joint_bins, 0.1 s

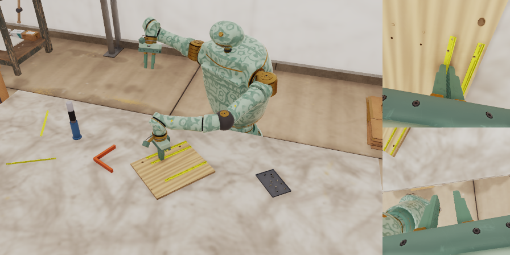R joints 118 83 -61 131 -107 116 -20, 415 -306 275, 34 25 -91, 57 -82 -1, 26. L joints 97 9 -83 56 114 -109 -107, 649 69 26, 0 0 -100, -16 -99 0, 3. Torso joints 175. Base. Camera 1439 1148 1240, -53 -58 -61, -74 67 0

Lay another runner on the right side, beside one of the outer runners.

128 128 128 128 128 128 128 61 128 128 128 128 128 128 128 42 128 128 128 128
